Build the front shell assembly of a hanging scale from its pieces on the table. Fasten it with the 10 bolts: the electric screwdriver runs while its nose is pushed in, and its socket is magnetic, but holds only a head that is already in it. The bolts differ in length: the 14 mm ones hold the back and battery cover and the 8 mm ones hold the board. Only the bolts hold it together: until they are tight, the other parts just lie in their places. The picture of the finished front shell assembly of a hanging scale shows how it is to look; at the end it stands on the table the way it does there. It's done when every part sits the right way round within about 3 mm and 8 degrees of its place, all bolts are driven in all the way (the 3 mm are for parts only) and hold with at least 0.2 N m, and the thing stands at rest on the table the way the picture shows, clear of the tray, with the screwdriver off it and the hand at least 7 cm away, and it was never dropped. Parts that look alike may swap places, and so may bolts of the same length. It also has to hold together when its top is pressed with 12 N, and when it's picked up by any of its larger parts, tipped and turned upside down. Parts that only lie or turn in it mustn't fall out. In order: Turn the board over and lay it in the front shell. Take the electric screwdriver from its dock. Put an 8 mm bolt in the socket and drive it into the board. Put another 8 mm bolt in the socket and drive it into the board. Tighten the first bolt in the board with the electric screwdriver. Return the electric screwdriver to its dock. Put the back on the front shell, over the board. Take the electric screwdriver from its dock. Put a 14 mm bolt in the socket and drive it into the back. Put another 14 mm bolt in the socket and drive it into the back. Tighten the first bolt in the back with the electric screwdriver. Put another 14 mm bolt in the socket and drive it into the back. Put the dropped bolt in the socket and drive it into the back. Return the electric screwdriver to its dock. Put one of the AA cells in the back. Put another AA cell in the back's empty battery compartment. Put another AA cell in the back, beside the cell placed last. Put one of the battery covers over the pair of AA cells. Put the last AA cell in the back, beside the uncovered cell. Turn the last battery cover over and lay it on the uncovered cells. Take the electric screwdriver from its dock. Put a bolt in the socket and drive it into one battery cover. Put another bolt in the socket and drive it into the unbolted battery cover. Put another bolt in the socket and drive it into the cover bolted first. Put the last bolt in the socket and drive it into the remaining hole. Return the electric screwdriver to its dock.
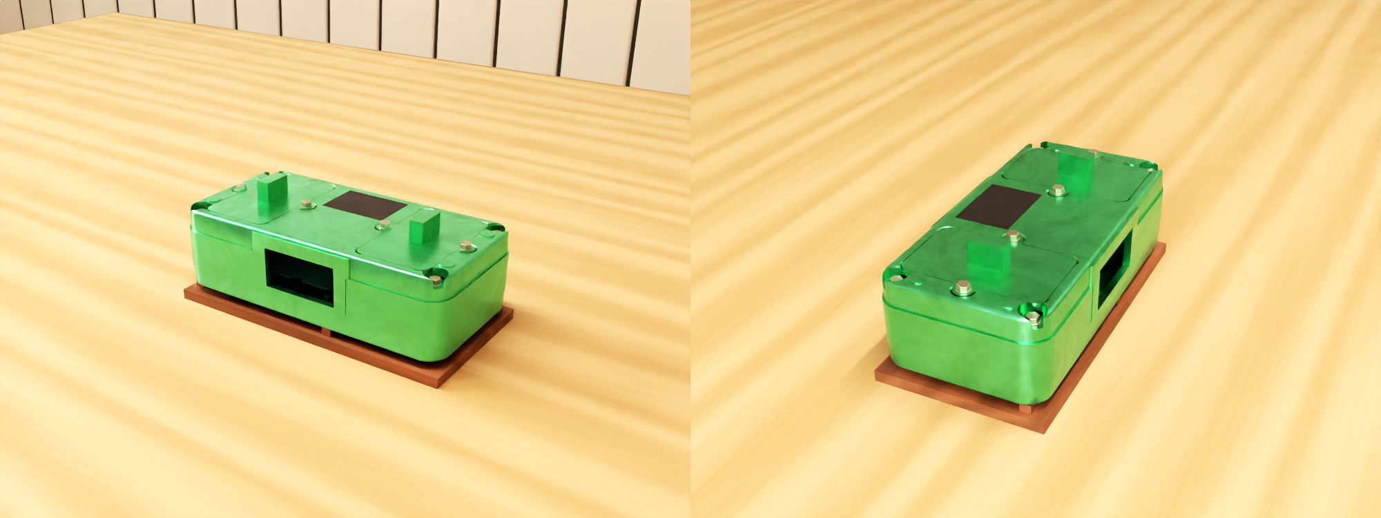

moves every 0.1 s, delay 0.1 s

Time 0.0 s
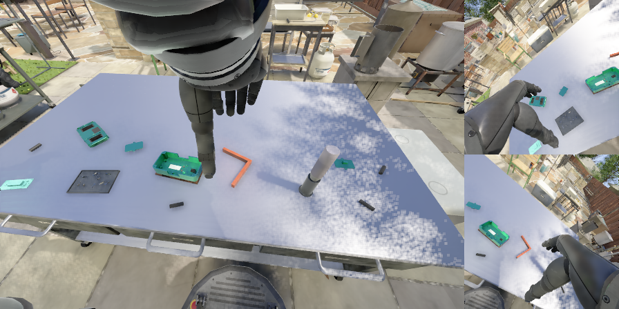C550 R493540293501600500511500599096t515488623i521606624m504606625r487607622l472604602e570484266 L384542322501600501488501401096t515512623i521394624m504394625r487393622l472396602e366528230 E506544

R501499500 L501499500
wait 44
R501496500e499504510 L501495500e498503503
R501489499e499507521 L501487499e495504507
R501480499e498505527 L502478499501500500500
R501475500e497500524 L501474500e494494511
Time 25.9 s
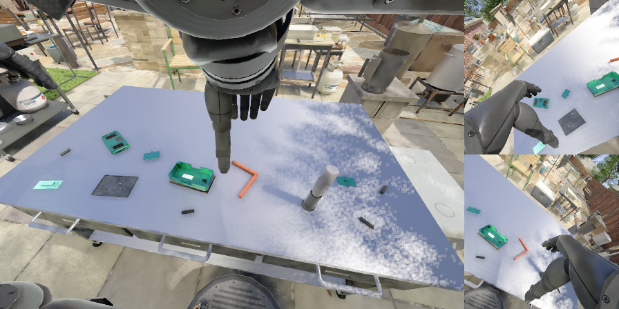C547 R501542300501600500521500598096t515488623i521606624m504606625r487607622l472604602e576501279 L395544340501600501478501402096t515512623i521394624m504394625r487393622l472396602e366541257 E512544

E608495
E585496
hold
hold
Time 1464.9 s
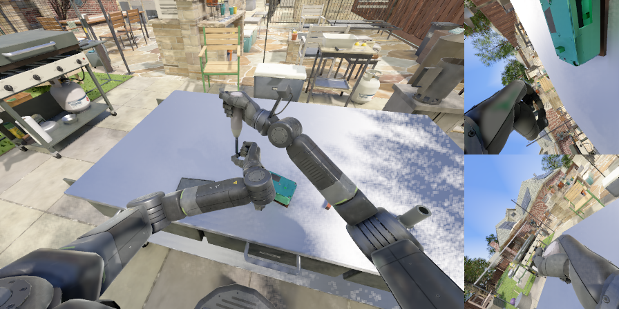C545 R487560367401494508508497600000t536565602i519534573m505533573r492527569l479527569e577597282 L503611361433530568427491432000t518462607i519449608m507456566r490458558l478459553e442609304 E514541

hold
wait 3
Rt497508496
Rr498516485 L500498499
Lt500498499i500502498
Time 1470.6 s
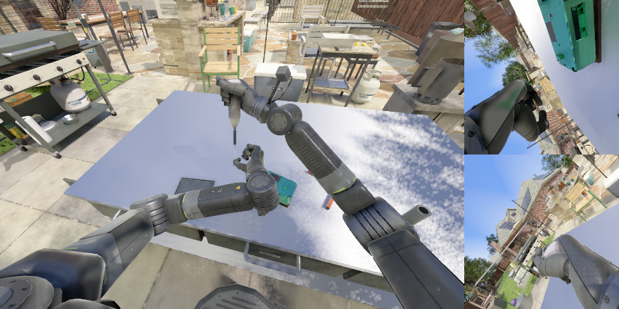C545 R485551370400494508508497600000t537565602i519534573m506533573r491529570l479527569e574591286 L505611356435530570425491434002t518465607i518440608m506457574r490460566l479461559e443610303 E514541

R542504485501497499500 L494496493500503499500t500500499i500502499
R550510479502497500500 L494498497498501498500t500497498i501504498m500500498r500500498l500499499
R551511478502496500500 L488500502496500496500m500500497r500500497l501500497e486498500
R549515478502495499500t497508495 L478503507493499493500m500500497r500500497l501500497
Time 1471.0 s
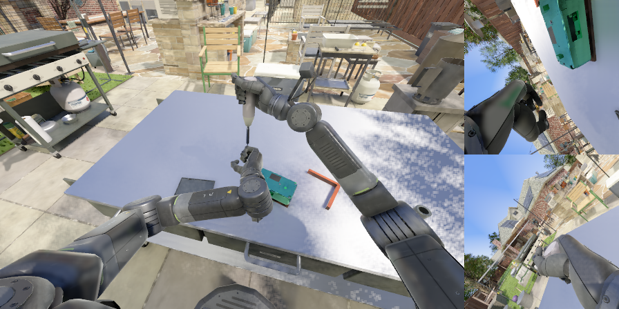C545 R499551366400494505505495600000t537565602i519534573m506533573r492529570l479527569e584592282 L503609353440532573422492438001t518465606i518441607m506457573r490459565l479461559e439611302 E514541

R547516478502495499500r498514482 L467505511489498489500t500501501i500498501m500500502r500500502l500500502
R546518477502494499500 L457507513485498485500m500500502r500500502l500500502
R541522476503493500500 L454508514482498483500i499498501m500500502r500500502
R531530475504491500500 L455510514481497482500m500500502r500500501l500500501
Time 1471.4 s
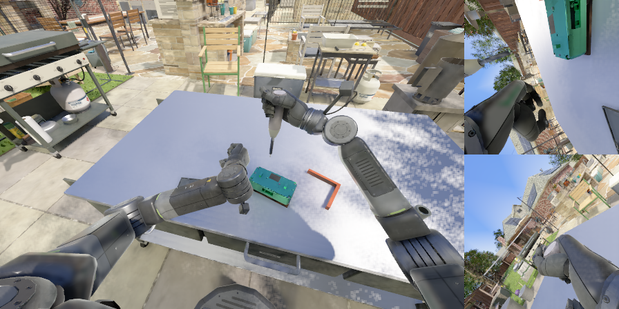C545 R516557359400494500500493600000t537565602i519534573m506533573r492528570l479527569e594599270 L494612356443547567422494438000t518463605i519442607m506457572r490460564l479461558e427610300 E514541

R512536477504490500500 L461510513481497481500e461491489
R488535483504490500500 L468510512481497480500
R473530489504492500500 L475510510480498480500
R473526494503494500500 L484511508481498481500
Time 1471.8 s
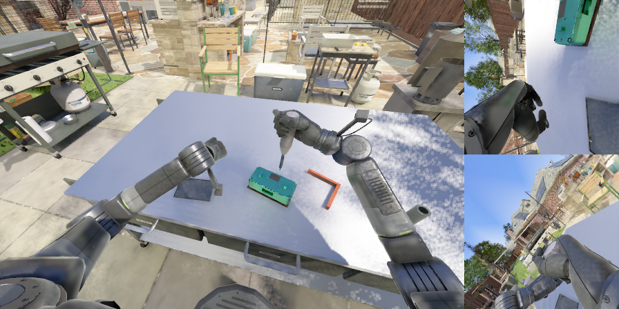C545 R524571349401493487488488598000t537565602i519534573m506533573r491528570l479527569e592609262 L476617362459578546423497436001t518464606i518441608m506457574r490460566l479461560e411607296 E514541

R483520496r498514482 L492511506481498481500
R493516498501498499500 L501511504481497481500
R499509499 L509510502481497481500
L516511500481498481500
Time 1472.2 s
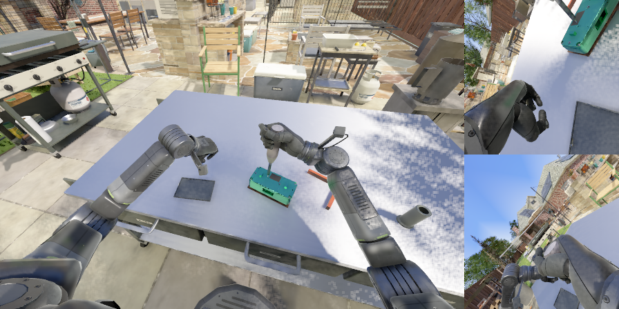C545 R517579347402493482483485597000t537565602i519534573m506533573r491528570l479527569e586614261 L473622364479595524424500434001t518465606i518441608m506457574r490460566l479461560e408607294 E514541

L523512499480498481500
Rr498514481 L531513497481498481500
L538513496481497481500
L543512495482497482500
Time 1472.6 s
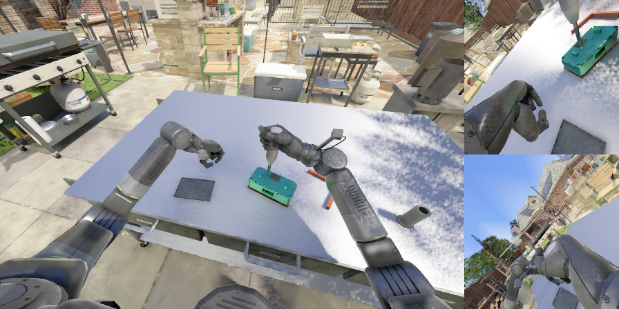C545 R517581348402493481482485597000t537565602i519534573m506533573r491528570l479527569e585614261 L481627364504600496427501432001t518465606i518441608m506457574r490460566l479461560e415610295 E514541

L543511494483498483500
Rr498515483 L538510493486498486500
L529508493490499490500
L519505494494499493500
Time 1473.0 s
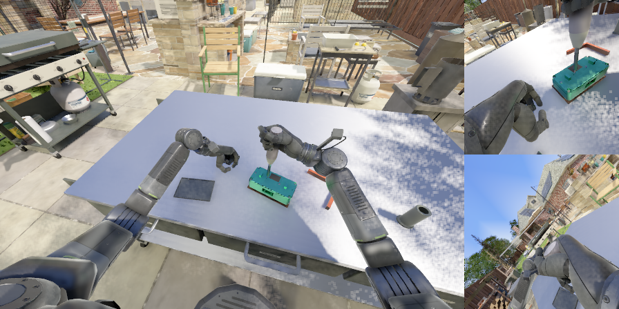C545 R517581348402493481482485597000t537565602i519534573m506533573r491527568l479527569e585614261 L500633361530591471430501429001t518464606i518441608m506457574r490460566l479461560e426614296 E514541

L511502496497499496500
hold
Ri502510480r498515484
L499499500500500500500
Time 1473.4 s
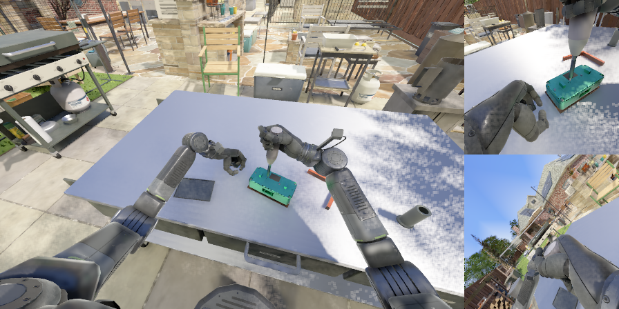C545 R517581348402493481482485597000t537565602i519534573m506533573r491527568l479527569e585614261 L506634359537586465430501428001t518464606i518441608m506457574r490460566l479461560e430615296 E514541

hold
L500499499
hold
hold
Rt497507496
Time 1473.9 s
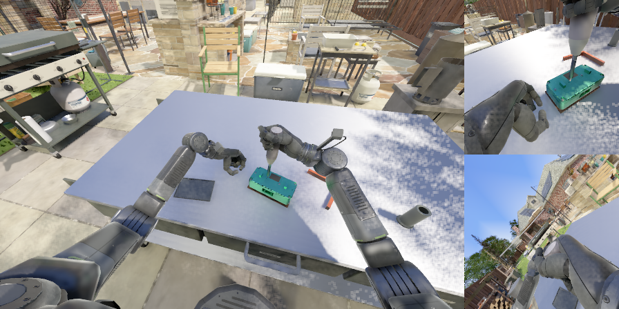C545 R517581348402493481482485597000t537565602i519534573m506533573r491527568l479527569e585614261 L506635359537586465430501428001t518464606i518441608m506457574r490460566l479461560e430615296 E514541

Rr498516484
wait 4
Rr498516485
hold
hold
hold
Rm499510483
hold
Rr498514483
hold
hold
hold
Rm500510483r499514482
hold
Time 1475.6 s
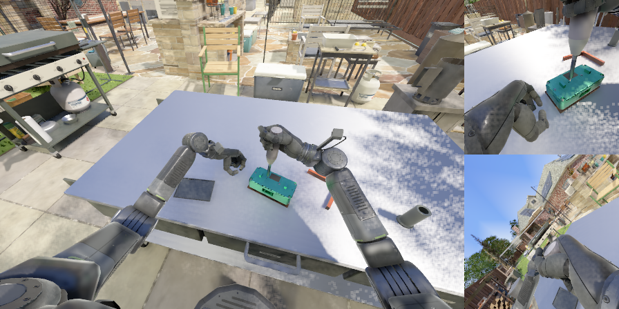C545 R517581348402493481482485597000t537565602i519534573m505533573r492528570l479527569e585614261 L506635359537586465430501428001t518464606i518441608m506457574r490460566l479461560e430615296 E514541

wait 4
Ri503510480r498514482
hold
R499500499
R499502500
R499502501
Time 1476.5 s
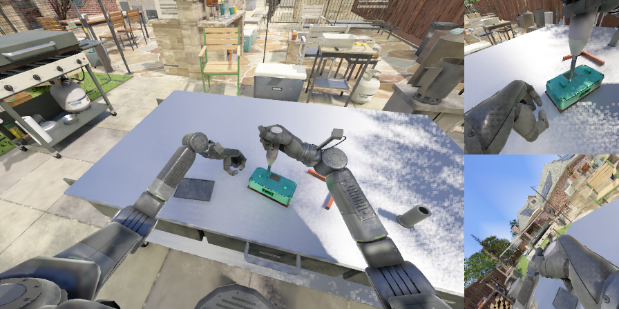C545 R517581348402493481482485597000t537565602i520534573m505533573r491528570l479527569e585614261 L506635359537586465430501428001t518464606i518441608m506457574r490460566l479461560e430615296 E514541

R500501501
R500500500
R500501499
R500501498r498514481
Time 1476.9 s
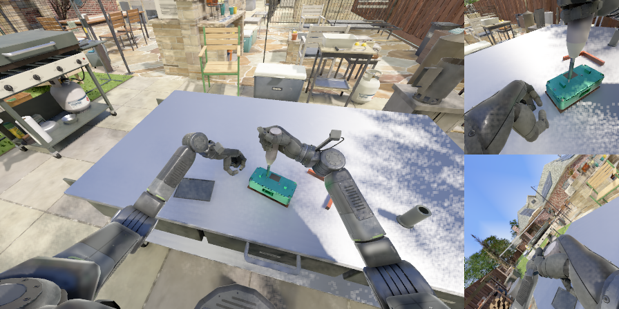C545 R516583348402493481482485597000t537565602i520534573m505533573r491528570l479527569e584615262 L506635359537586465430501428001t518464606i518441608m506457574r490460566l479461560e430615296 E514541

R500501498
R500501499
R500501499
R501501499i502510480
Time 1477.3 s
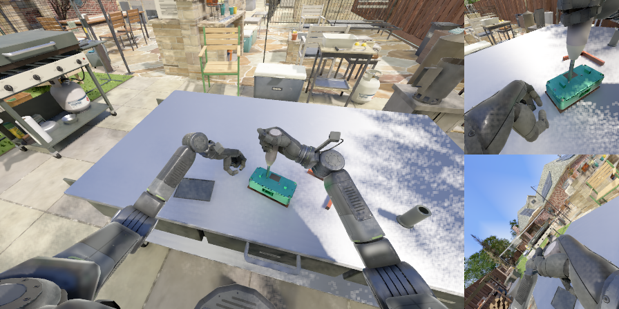C545 R516584348402493481482485597000t537565602i520534573m505533573r491527568l479527569e584615261 L506635359537586465430501428001t518464606i518441608m506457574r490460566l479461560e430615296 E514541

Rr498515483
R500500499
R499500499
R500500499
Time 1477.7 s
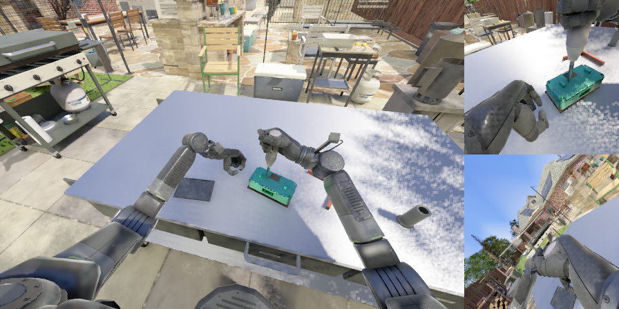C545 R517585348402493481482485597000t537565602i520534573m505533573r491527568l479527569e583615261 L506635359537586465430501428001t518464606i518441608m506457574r490460566l479461560e430615296 E514541

R500498499r498515484
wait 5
Rm500510483
hold
hold
R499499498t496508495r498516485
hold
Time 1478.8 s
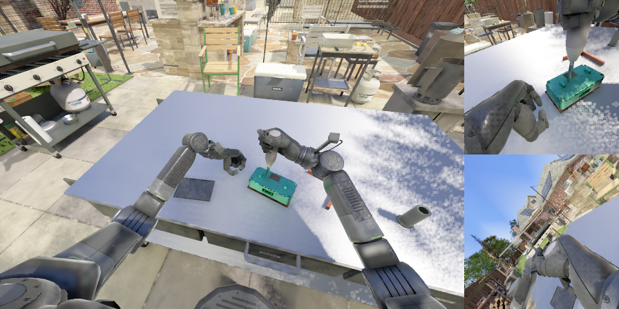C545 R516585348402493481482485597000t537565602i520534573m506533573r491527568l479527569e583615261 L506635359537586465430501428001t518464606i518441608m506457574r490460566l479461560e430615296 E514541

R499500498
hold
R499500498500500500500
hold
R500500498
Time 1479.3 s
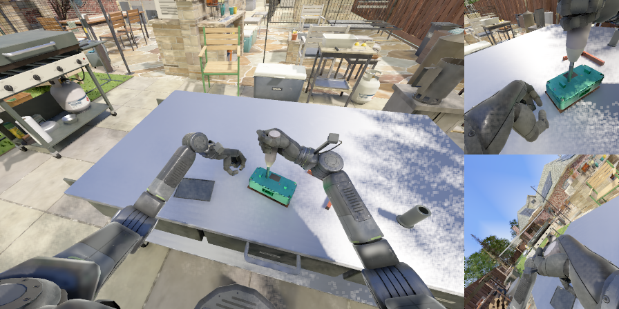C545 R516585348402494481482485597000t537565602i519534573m506533573r491528569l479527569e583616261 L506635359537586465430501428001t518464606i518441608m506457574r490460566l479461560e430615296 E514541

hold
R501499498
R501499499t497507496
hold
R501498500
